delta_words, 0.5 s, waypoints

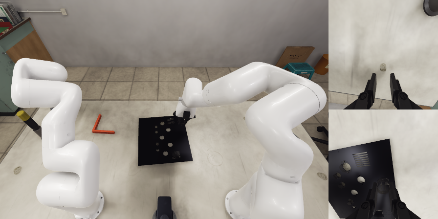R 106 724 553, -10 99 -1, 99 10 -8, 24. L -626 738 662, 0 100 0, -98 0 -22, 29. Camera 806, 0 75 66, 100 0 0

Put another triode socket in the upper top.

R left 78 down 18 near 22 tipaway 1 ccw 9 tipleft 2 close 11 L right 0 tipaway 0
